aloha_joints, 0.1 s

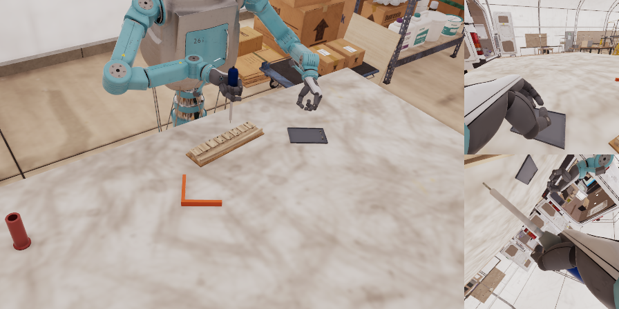R joints 67 47 -87 135 -29 -68 1, 530 -129 245, 95 -32 -3, 32 95 2, 0, tips 37 63 103, 20 35 72, 6 33 71. L joints 24 39 -21 107 49 -43 40, 556 182 97, 18 -65 -74, -98 -7 -17, 0, tips 18 -36 106, 18 -58 108, 6 -44 74. Torso joints 259. Base. Camera 1548 -922 1060, -61 47 -64, 57 82 6
[0.420, 0.682, -0.368, 1.867, 0.859, -0.748, 0.705, 0.00, 0.018, -0.036, 0.106, 0.018, -0.058, 0.108, 0.006, -0.044, 0.074, 1.174, 0.824, -1.520, 2.348, -0.513, -1.194, 0.020, 0.00, 0.037, 0.063, 0.103, 0.020, 0.035, 0.072, 0.006, 0.033, 0.071, 0.259, 0.000, 0.000, 0.000]

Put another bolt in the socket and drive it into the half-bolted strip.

[0.476, 0.582, -0.389, 1.879, 0.480, -0.966, 0.879, 0.00, 0.018, -0.036, 0.106, 0.018, -0.058, 0.108, 0.006, -0.044, 0.074, 1.140, 0.935, -1.539, 2.343, -0.593, -1.114, 0.105, 0.00, 0.035, 0.066, 0.102, 0.022, 0.046, 0.055, 0.006, 0.044, 0.057, 0.258, 0.000, 0.000, 0.000]
